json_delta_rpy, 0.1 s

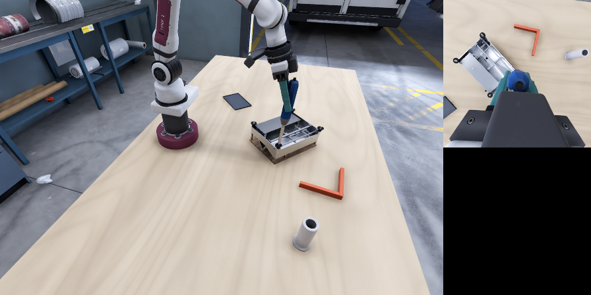R 414 -35 249, 34 0 -94, 0 -100 0, 29. Camera 400 -648 591, -23 71 -66, 95 30 0

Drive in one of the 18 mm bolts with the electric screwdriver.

{"arm": {"position": {"x": 0.3, "y": 1.2, "z": 0.0}, "rotation": {"roll": -0.3, "pitch": 0.2, "yaw": 0.2}, "grip": 0.01}}
